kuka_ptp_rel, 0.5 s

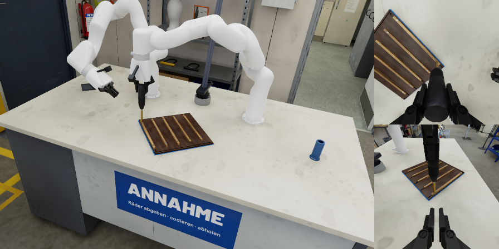R joints 73 -31 -103 134 23 69 -129, 415 -364 157, 1 85 -53, 100 0 1, 8. L joints 49 35 13 72 -9 74 62, 403 -205 212, 2 1 -100, 0 -100 -1, 35. Camera 1533 415 805, -81 -26 -52, -35 93 7

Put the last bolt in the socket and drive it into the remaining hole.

R: GRIP(9.0)
L: PTP_REL {A1 0.04, A2 0.08, A3 -0.01, A4 0.06, A5 -0.02, A6 -0.13, A7 0.05}
L: GRIP(0.0)
